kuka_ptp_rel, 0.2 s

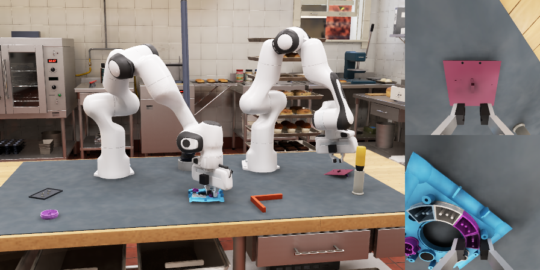R joints 17 37 26 121 -33 28 -56, 463 38 30, 1 1 -100, 84 55 1, 19. L joints -23 12 -31 158 78 7 0, 197 694 70, 12 13 -98, 75 64 17, 20. Camera 2123 -259 612, -97 15 -20, 15 99 0

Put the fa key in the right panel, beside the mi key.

R: PTP_REL {A1 -0.03, A2 -0.05, A3 0.00, A4 0.09, A5 -0.01, A6 -0.04, A7 0.00}
R: GRIP(33.3)
